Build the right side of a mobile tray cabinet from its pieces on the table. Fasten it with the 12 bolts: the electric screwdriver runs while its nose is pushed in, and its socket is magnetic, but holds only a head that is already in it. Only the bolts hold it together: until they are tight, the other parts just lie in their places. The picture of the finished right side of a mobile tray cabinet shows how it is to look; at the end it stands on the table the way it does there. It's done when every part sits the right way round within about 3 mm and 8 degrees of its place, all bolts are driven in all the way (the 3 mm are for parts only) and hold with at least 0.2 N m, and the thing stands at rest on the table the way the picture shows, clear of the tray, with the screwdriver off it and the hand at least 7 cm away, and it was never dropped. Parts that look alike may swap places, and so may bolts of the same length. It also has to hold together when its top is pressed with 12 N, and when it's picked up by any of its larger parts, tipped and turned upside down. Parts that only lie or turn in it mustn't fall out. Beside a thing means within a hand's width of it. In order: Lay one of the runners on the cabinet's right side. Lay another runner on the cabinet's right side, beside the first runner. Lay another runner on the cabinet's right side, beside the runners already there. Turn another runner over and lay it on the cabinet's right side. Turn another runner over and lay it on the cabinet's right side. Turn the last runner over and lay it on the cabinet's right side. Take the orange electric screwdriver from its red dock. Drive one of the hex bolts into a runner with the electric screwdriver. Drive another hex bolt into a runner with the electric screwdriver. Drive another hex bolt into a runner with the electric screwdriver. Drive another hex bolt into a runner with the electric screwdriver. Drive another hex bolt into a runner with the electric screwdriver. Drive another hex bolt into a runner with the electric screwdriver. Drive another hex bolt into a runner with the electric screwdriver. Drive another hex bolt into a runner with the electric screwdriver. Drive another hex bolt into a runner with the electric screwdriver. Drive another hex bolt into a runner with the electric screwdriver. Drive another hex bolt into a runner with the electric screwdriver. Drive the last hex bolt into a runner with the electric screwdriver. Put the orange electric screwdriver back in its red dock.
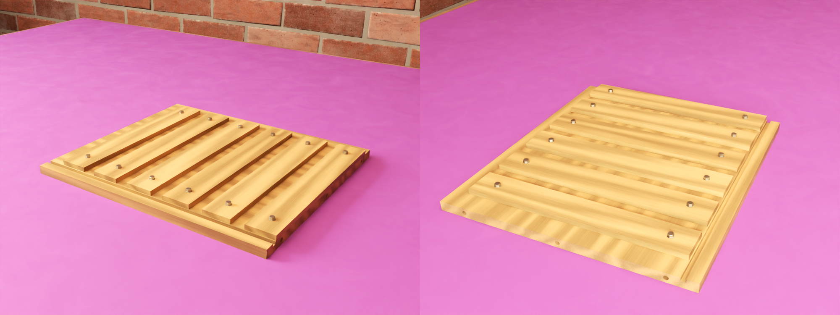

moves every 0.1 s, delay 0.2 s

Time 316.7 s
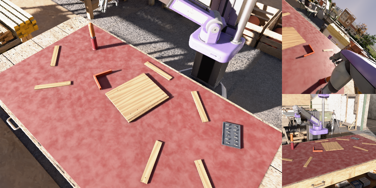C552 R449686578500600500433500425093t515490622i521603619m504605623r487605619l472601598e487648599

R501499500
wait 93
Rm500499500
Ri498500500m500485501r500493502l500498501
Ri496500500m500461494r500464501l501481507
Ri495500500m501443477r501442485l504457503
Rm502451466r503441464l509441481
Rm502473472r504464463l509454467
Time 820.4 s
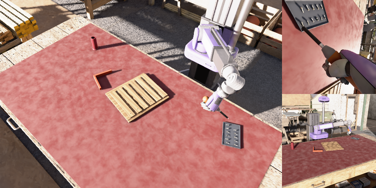C552 R584747429455571555472547416000t536565602i519531574m506529574r492526570l480527571e613704449

R458483532504507510500
R457483531504507510500
R457483532505507510500
R457483532505508510500m499499498
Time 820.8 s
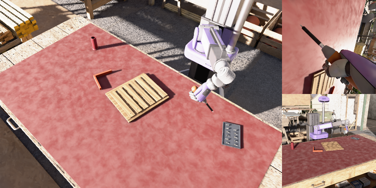C552 R568741442452562562458546421000t536565603i519531574m506529574r492526570l480527571e604701457

R456484531505508510500t498506496
R456487531506508510500
R455490532506508510500
R454493533506509510500m500500499
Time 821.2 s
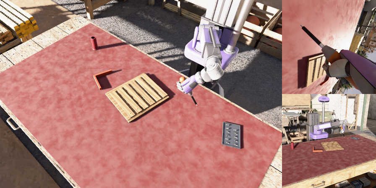C552 R551734454451551571444544430000t536565602i519531574m505529574r492526570l480527570e594701462

R456495531506509510500
R462498527506507509500m501500499
R470502521505506507500
R480505513l502500480
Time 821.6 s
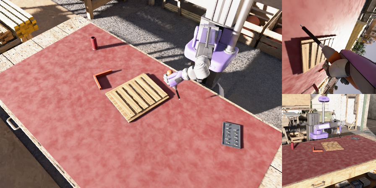C552 R533732467454538580431541441000t536565602i519531574m505529574r492526570l480527570e582704466

R489506507501502502500
R496504503
hold
hold
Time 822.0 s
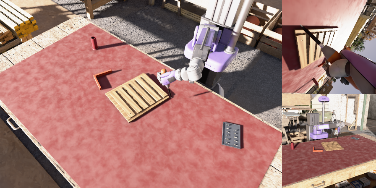C552 R526734472456532584426540446000t536565602i519531574m506529574r492526570l480527570e575709468

Rm500500498
Rl503500480
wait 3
Rt499505497
hold
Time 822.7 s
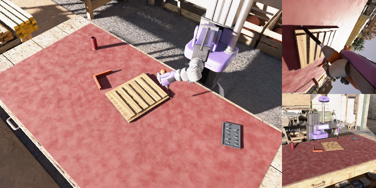C552 R526734472456532584426540446000t536565602i519531574m506529574r492526570l480527570e575709468

hold
hold
hold
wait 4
R498499503
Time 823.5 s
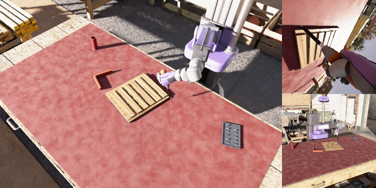C552 R526734472456532584426540446000t536565602i519531574m506529574r492526570l480527570e575709468

R496499506
R493500511
R490502515t498505497
R485503519m499500499
R482502521499500500500
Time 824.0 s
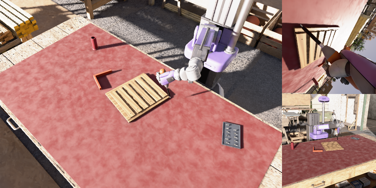C552 R525735473456532584426540446000t536565602i519531574m506529574r492526570l480527570e574710470

R484501519
R489501516
R493501511
R495500508l502500480
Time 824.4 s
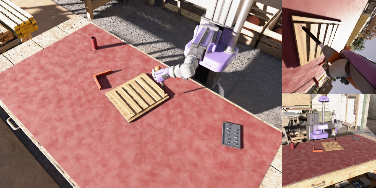C552 R518736480456532584426539446000t536565602i519531574m505529574r492526570l480527570e569711476

R497500504m501500498
R498501502i500500483
R498501501
hold
